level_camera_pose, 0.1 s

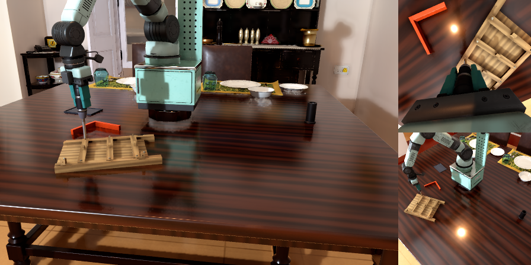R -385 274 1076, 6 99 9, 84 0 -55, 31. Camera 429, 0 33 94, 100 -1 0
R404569519506599509584500445031

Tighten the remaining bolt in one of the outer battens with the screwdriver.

R404568519506599509584500445000
